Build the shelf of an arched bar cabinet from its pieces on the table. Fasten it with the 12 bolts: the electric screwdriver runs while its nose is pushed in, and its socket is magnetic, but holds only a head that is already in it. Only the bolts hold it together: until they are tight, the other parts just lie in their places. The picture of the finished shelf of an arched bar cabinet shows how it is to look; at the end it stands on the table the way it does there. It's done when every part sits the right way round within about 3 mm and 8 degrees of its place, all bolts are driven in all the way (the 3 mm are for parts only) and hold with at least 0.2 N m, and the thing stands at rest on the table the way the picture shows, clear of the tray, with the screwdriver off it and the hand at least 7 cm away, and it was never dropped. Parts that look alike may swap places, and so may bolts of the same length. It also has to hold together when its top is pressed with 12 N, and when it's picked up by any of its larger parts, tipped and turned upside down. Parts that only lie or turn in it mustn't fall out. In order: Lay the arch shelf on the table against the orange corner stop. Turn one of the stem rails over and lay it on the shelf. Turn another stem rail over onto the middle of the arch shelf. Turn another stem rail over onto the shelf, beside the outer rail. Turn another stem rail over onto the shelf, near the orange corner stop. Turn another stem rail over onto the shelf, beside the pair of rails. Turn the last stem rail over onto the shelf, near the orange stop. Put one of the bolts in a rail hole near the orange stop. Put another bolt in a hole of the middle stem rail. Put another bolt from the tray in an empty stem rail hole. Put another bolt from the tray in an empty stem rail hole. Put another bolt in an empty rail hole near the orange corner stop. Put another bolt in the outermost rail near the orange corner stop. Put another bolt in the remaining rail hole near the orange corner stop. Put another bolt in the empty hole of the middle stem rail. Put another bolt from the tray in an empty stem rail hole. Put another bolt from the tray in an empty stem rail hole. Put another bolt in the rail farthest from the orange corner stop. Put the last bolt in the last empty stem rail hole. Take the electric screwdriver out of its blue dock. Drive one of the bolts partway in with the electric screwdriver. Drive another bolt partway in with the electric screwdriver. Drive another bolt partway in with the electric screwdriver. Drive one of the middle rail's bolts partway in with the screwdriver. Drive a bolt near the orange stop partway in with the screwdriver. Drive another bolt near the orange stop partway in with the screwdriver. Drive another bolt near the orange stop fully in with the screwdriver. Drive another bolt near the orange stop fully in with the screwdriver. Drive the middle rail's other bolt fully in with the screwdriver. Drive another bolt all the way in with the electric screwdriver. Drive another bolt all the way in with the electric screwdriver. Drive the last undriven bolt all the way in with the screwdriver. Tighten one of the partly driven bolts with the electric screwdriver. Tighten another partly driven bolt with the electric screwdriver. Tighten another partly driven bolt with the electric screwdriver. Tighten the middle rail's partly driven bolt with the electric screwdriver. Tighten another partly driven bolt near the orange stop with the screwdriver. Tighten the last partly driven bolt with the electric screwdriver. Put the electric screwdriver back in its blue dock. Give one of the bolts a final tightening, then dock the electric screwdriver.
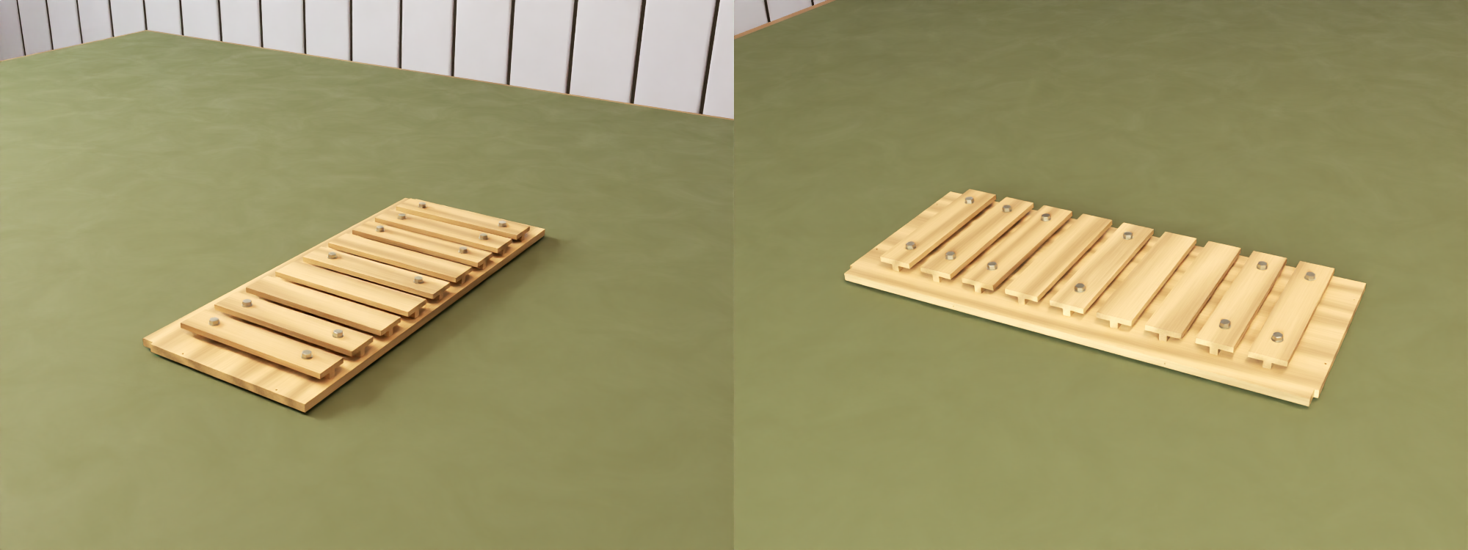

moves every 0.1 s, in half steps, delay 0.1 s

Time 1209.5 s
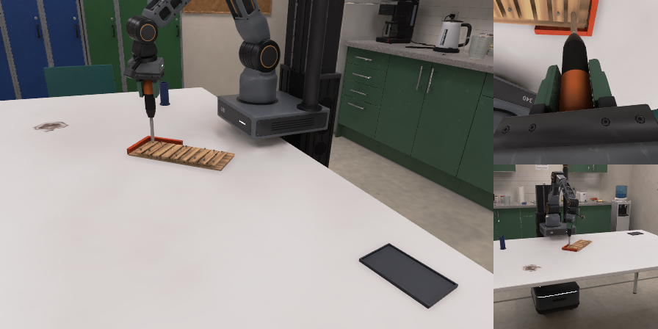C524 R425573541500599516400500504033e482476574

hold
R501506502
hold
hold
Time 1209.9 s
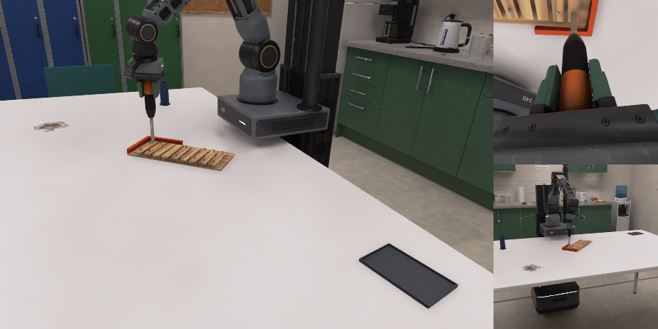C524 R426573541500599515400500504033e482476574

hold
hold
hold
hold
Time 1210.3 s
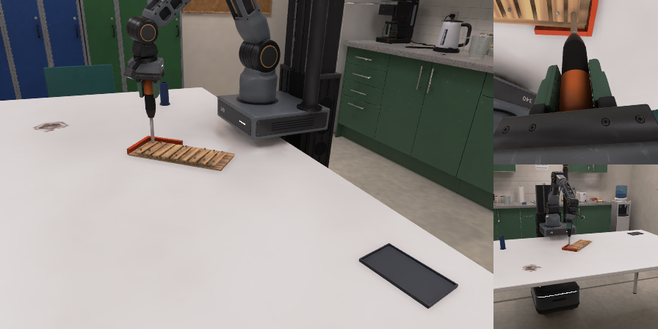C524 R426573541500599515400500504033e482476574

hold
hold
hold
hold
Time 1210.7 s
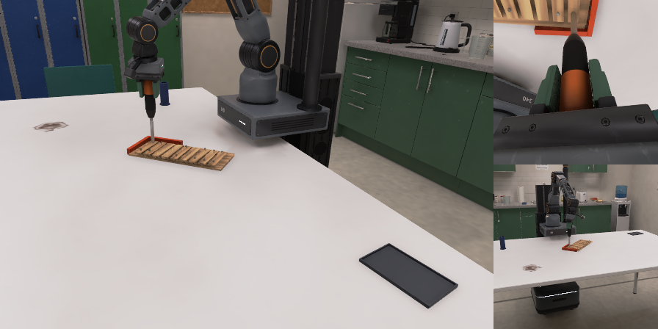C524 R426573541500599515400500504033e482476574

hold
hold
hold
hold
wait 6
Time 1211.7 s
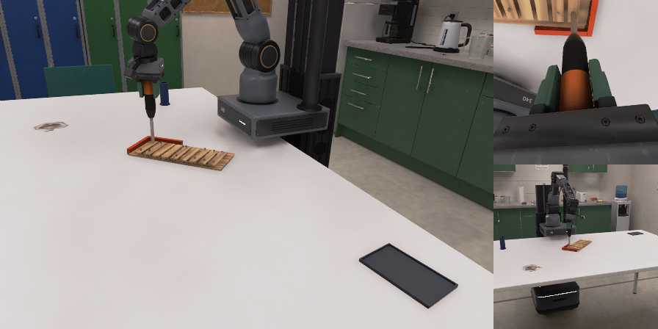C524 R426573541500599515400500504033e482476574

hold
hold
hold
hold
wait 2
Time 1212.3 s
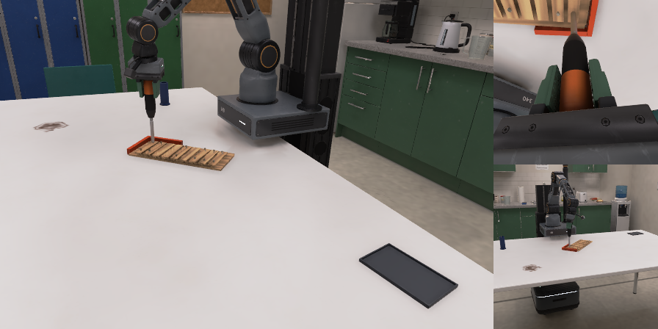C524 R426573541500599515400500504033e482476574

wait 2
R500506500
hold
R500506500
hold
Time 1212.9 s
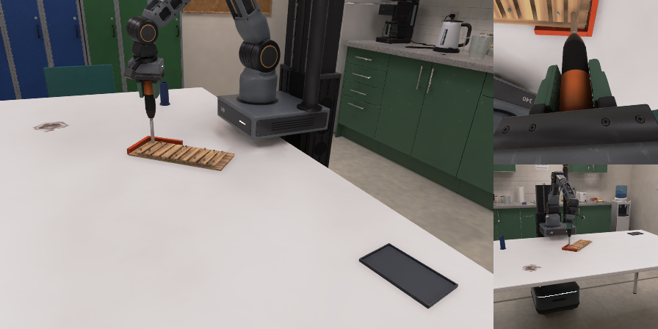C524 R425573541500599515400500504033e482476574

R499508502
hold
R501508502
hold
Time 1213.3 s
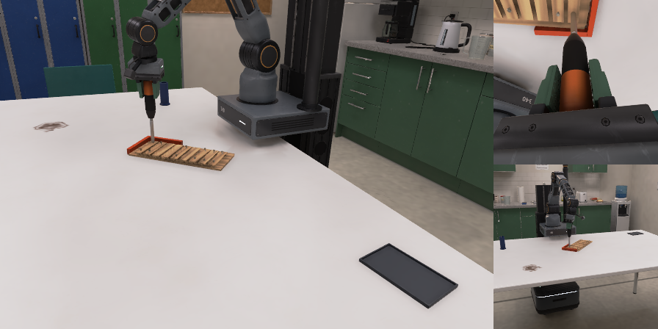C524 R425574541501599515400500504033e482476574

R500508500
hold
R499508502
hold
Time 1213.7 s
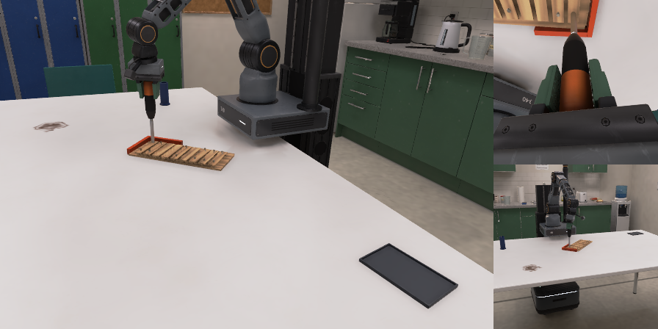C524 R425574541500599515400500504033e482476574

R501508502
R500510500
hold
hold
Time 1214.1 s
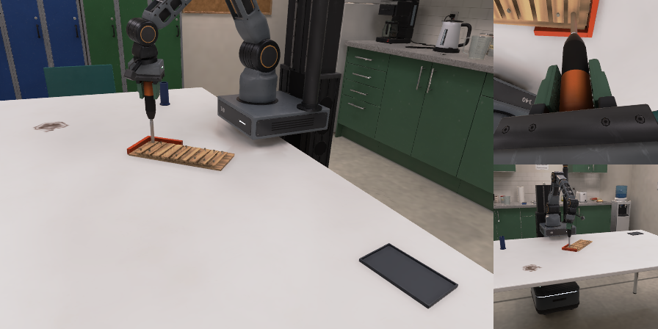C524 R425574541500599515400500504033e482476574

R501510502
hold
hold
hold
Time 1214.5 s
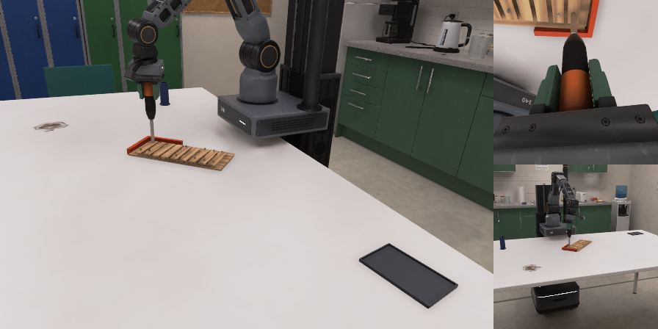C524 R425574541500599515400500504033e482476574

hold
hold
hold
hold
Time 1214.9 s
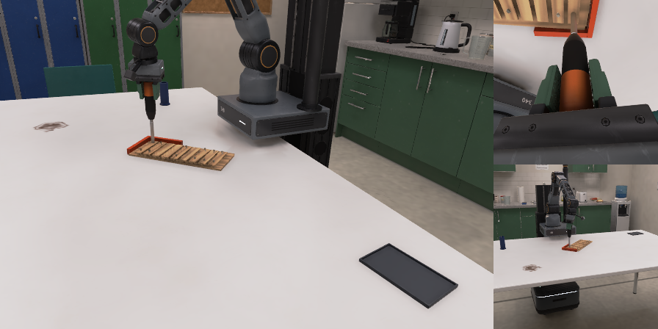C524 R425574541500599515400500503033e482476574

hold
hold
hold
hold
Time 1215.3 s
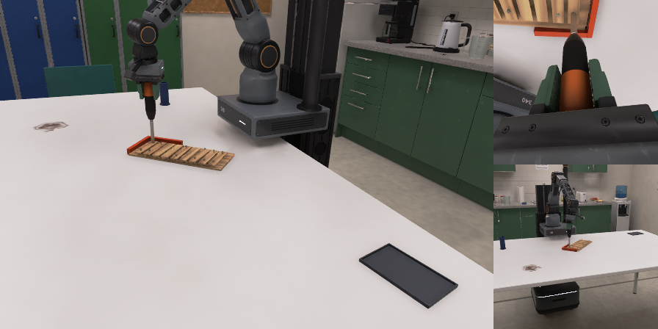C524 R425574541500599515400500504033e482476574

hold
hold
hold
hold
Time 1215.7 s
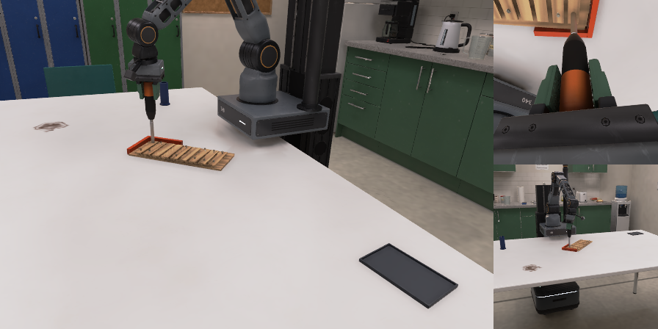C524 R425574541500599515400500504033e482476574

hold
hold
hold
hold
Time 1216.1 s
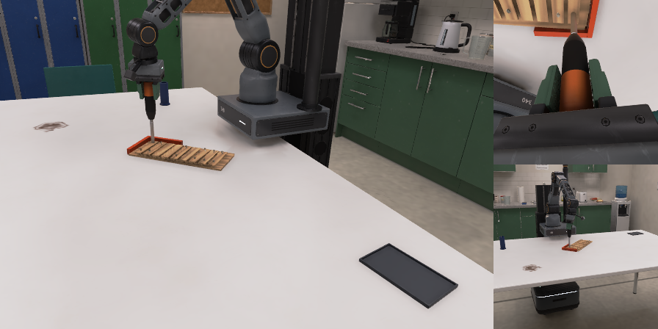C524 R425574541500599515400500504033e482476574

hold
hold
hold
hold
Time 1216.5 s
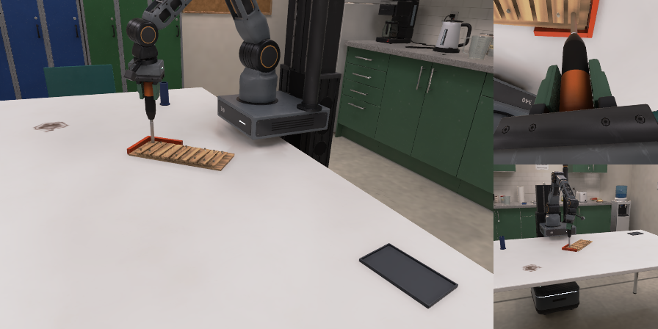C524 R425574541500599515400500504033e482476574

hold
hold
hold
hold
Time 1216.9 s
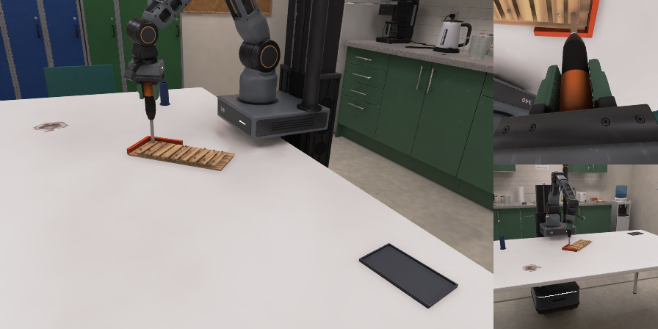C524 R425574541500599515400500504033e482476574

hold
hold
hold
hold
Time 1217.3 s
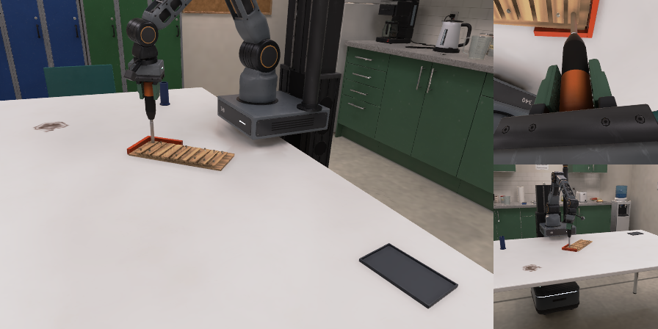C524 R425574541500599515400500504033e482476574

hold
hold
hold
hold
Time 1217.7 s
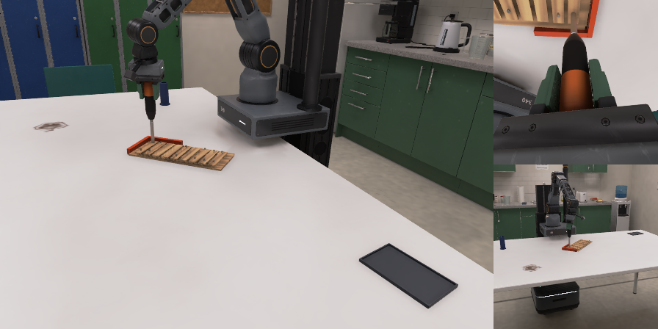C524 R425574541500599515400500504033e482476574

hold
hold
hold
hold
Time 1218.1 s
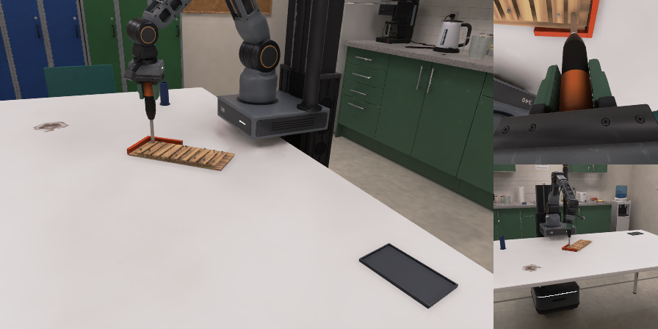C524 R425574541500599515400500504033e482476574

hold
hold
hold
hold
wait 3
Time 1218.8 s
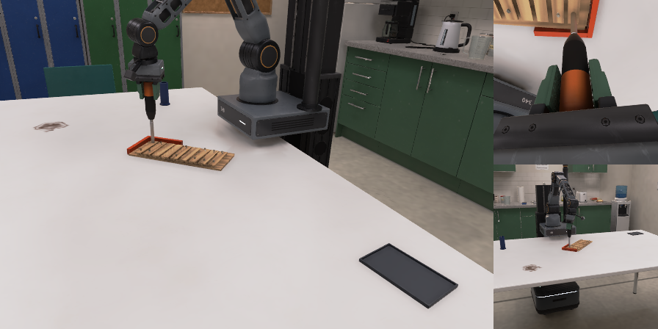C524 R425574541500599515400500504033e482476574

hold
hold
hold
hold
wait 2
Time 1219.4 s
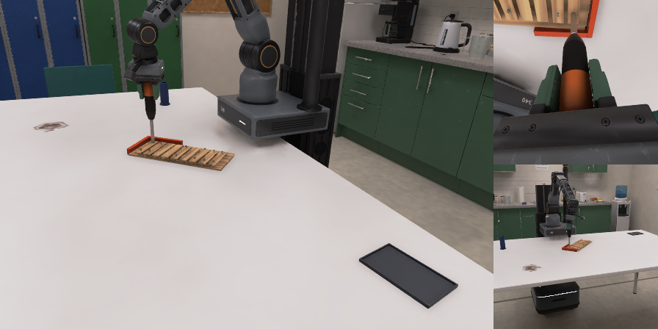C524 R425574541500599515400500504033e482476574

hold
hold
hold
hold
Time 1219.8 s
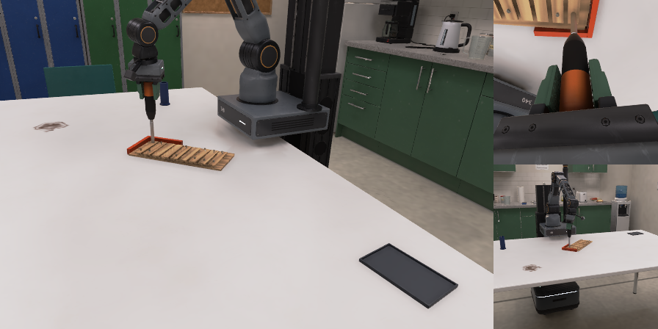C524 R425574541500599515400500504033e482476574

hold
hold
hold
hold
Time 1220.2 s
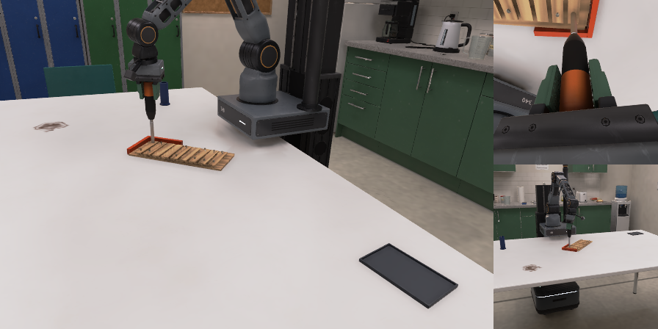C524 R425574541500599515400500504033e482476574

hold
hold
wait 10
R500504500
R500498500
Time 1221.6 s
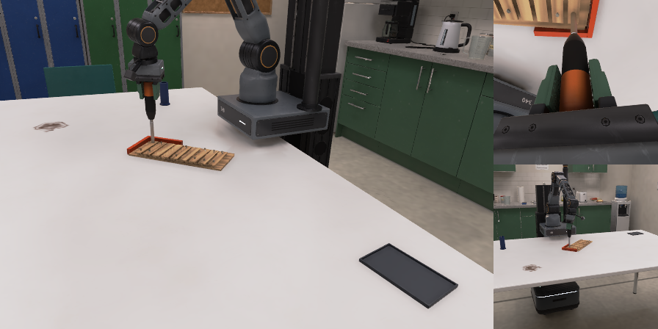C524 R425574541500599515400500504033e482476574

R502496501501500502500
R509500501500500506500
R515502500502500512500
R518502499502500514500
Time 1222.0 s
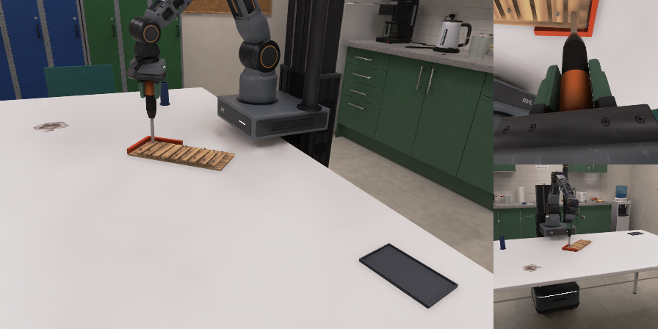C524 R427574541495599515400495504033e485475575

R521502500501500516500
R523502501501500516500
R525504501501500516500
R525504499501500516500
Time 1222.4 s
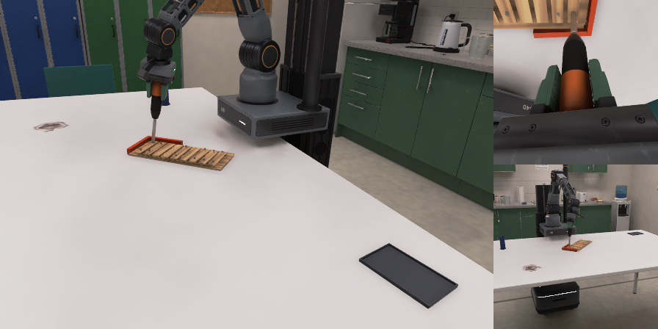C524 R432574541482597516402482504033e491472576

R525506499501500516500
R523506499501502516500
R523506501501500516500
R521506500502500514500
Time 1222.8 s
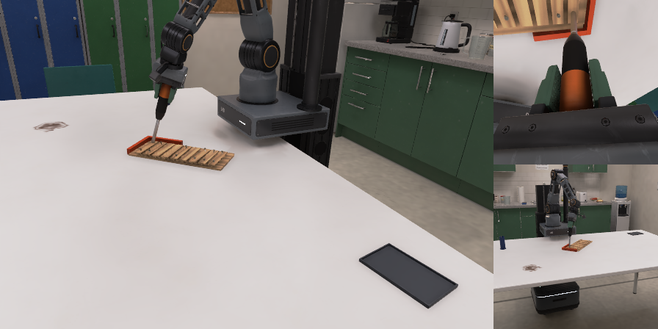C524 R438575541469594516405468504033e496471578

R519506500502500512500
R519506500502500512500
R517506501501500510500
R515504500502500508500
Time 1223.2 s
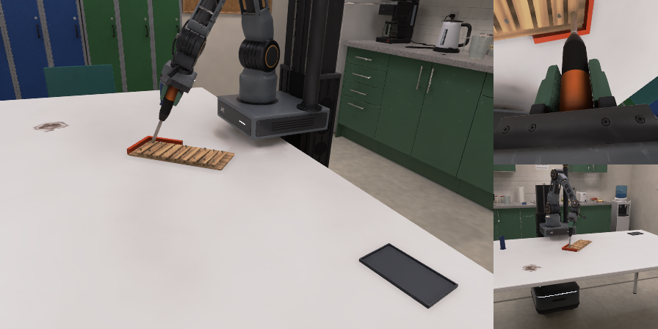C524 R442577541459590517409458503033e498470578

R511502501501502504500
R506498500501502502500
R502492501
R500488500
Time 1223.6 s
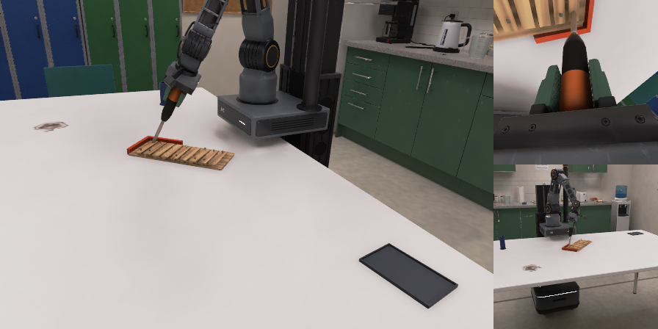C524 R443576541457589517410456504033e499470578

R500486500
R500486500501500502500
R500484500
R498478499499502498500
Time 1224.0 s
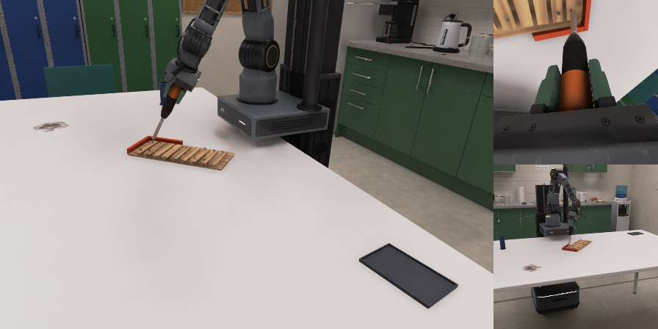C524 R443574541457588518411455504033e501469580

R494474495498504492500
R490472495496508487500
R483476493495512478500
R476482491496514472500
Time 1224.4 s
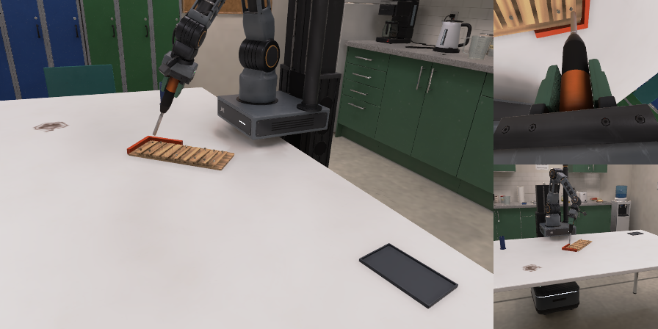C524 R441568540468593518407466510033e500469581

R474488491495516470500
R472490492494516468500
R473492494495516470500
R476494497496514474500
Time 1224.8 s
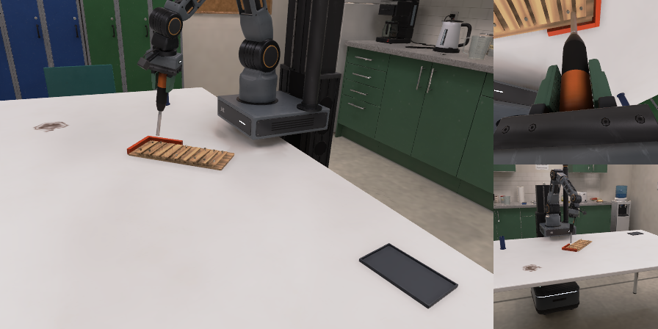C524 R435566538493598516403489522033e492472577

R485496498497510482500
R489498499498506488500
R494498500498504494500
hold
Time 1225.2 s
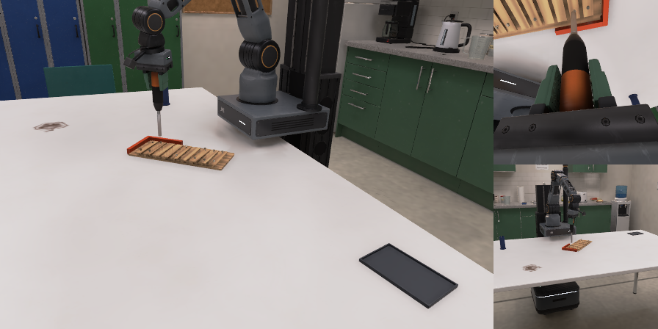C524 R433566537504599514404500528033e488473576

R500498500500500500500
hold
hold
hold
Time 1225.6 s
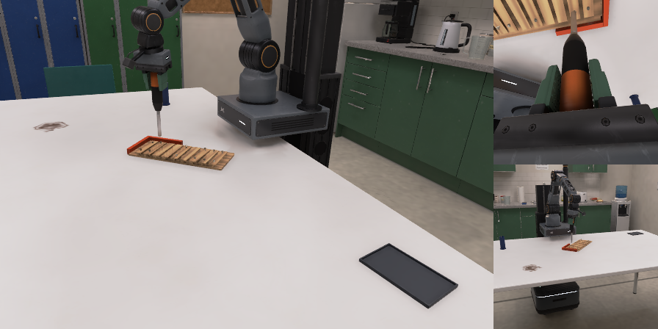C524 R432566537504599514404500528033e487474575

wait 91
R501500502500496500500
R501504504500490500500
R500508506500486500500
R500508506500484500500
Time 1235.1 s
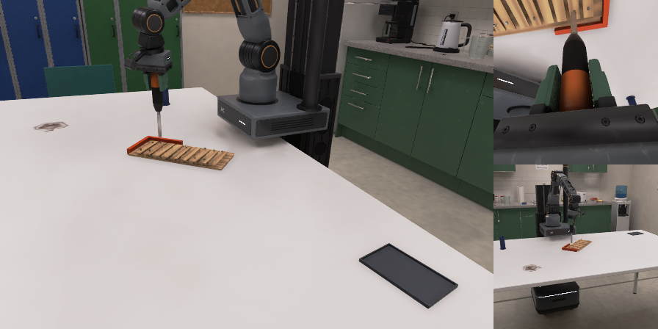C524 R433567538503599515402500522033e487473576

R500508506500484500500
R499508504500484500500
R499508504500484500500
R501508504500488500500
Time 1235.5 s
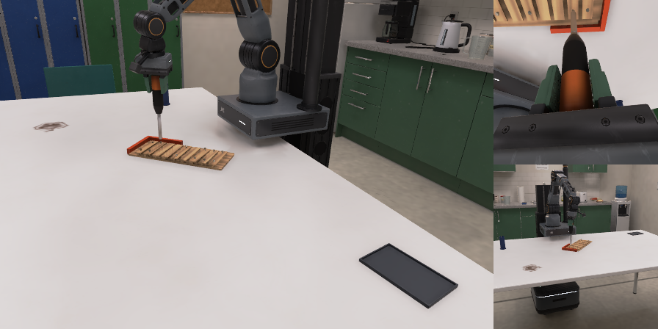C524 R432569539501599515400500509033e487474576

R501508502
R500506500
R500502500
hold
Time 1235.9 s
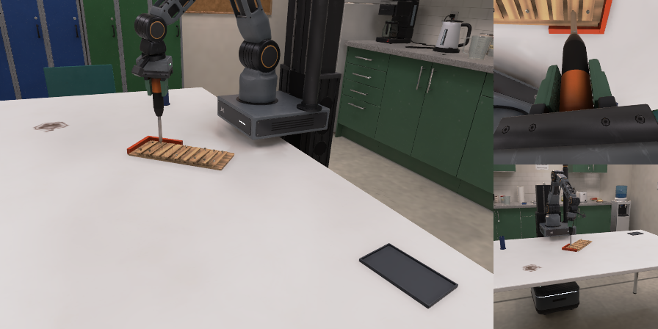C524 R433571539501599515400500507033e487474575

R500500500
hold
R500500500
hold
R500500500
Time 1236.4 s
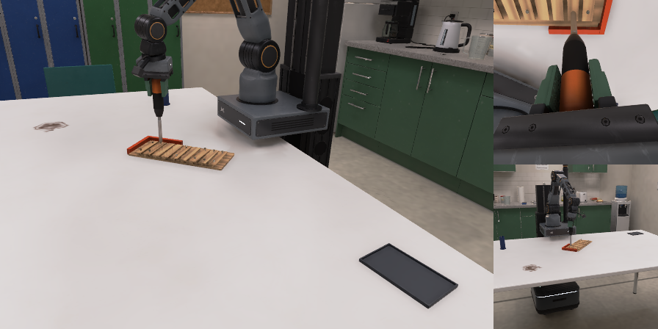C524 R432571539501599515400500507033e487474575

hold
R500500500
hold
hold
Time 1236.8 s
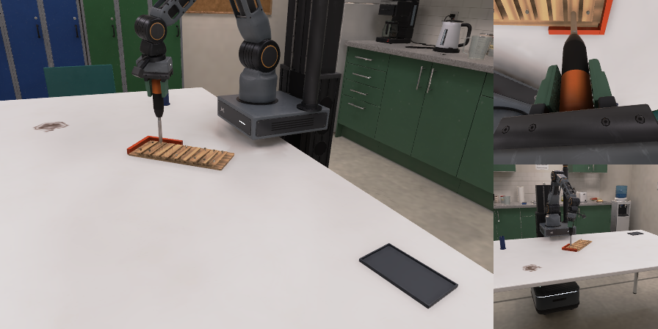C524 R432572539501599515400500507033e486474575

hold
hold
hold
hold
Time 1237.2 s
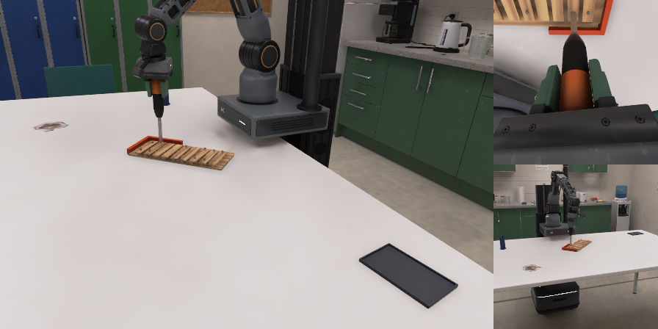C524 R432572539501599515400500507033e486474575

hold
hold
hold
hold
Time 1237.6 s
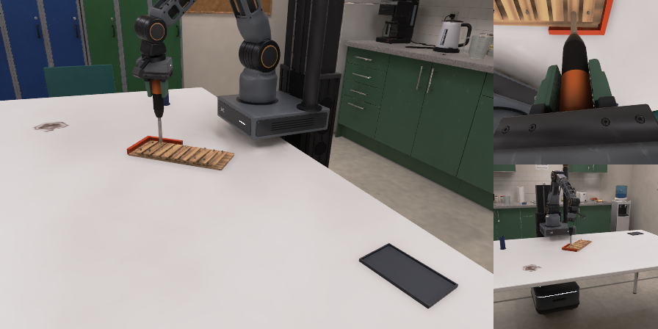C524 R432572539501599515400500507033e486474575

hold
hold
hold
hold
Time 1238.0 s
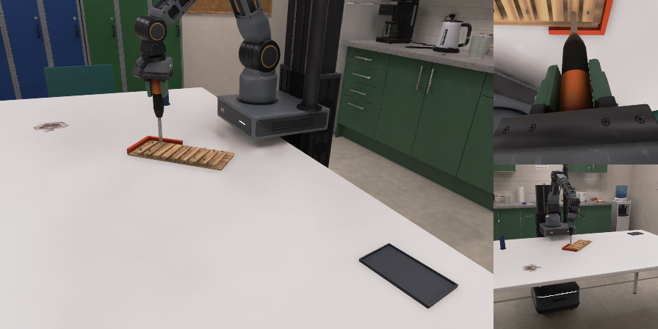C524 R432572539501599515400500507033e486474575

hold
hold
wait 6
R500498500
hold
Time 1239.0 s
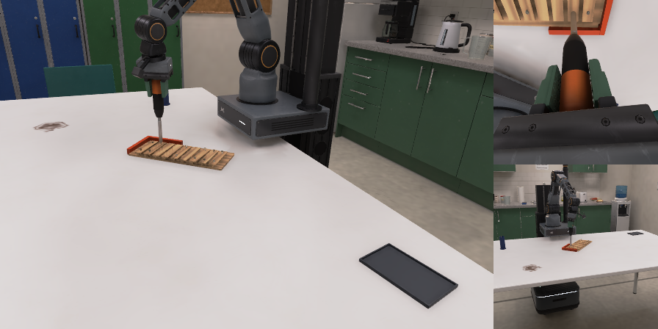C524 R432572539501599515400500507033e486474575

R500500500
hold
R500502500
hold
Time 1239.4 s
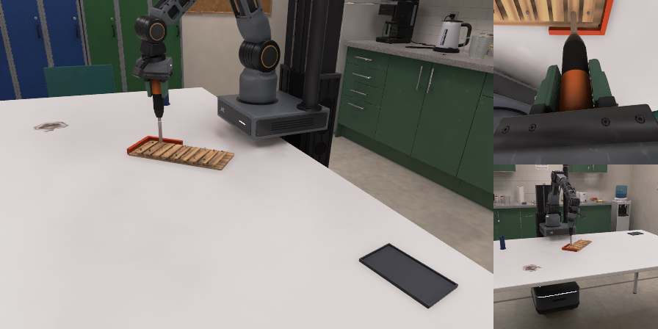C524 R432572539501599515400500507033e486474575

R500498500
hold
hold
hold
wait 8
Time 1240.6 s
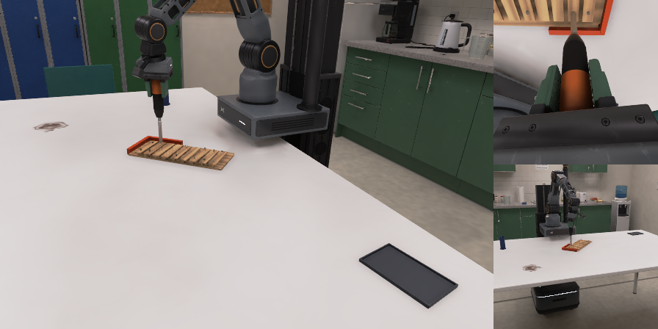C524 R432572539501599515400500507033e486474575

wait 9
R500500500
hold
R500502500
R500504500
R500506500
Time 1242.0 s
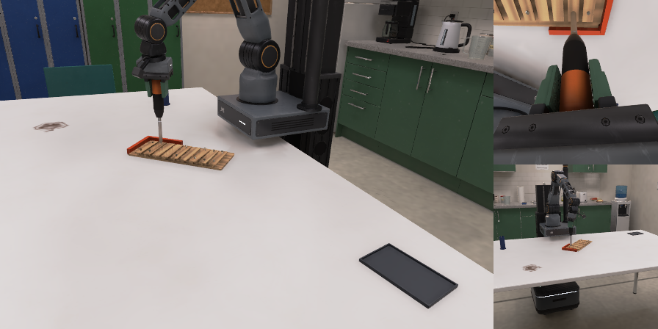C524 R433572539501599515400500507033e486474575

R500508500
R500508500
R500510500
hold
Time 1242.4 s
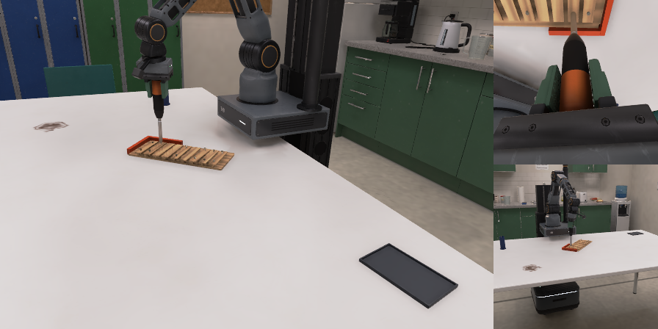C524 R433573539501599515400500507033e486474574

hold
hold
hold
hold
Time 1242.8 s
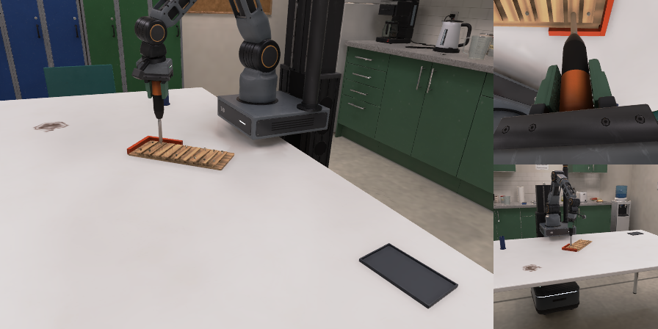C524 R433573539501599515400500507033e486474574

hold
hold
hold
hold
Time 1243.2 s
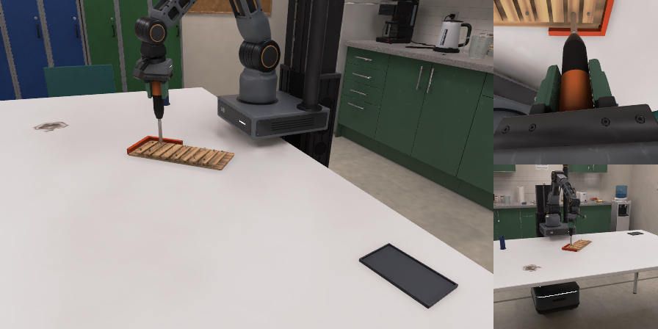C524 R433573539501599515400500507033e486474574

hold
hold
hold
hold
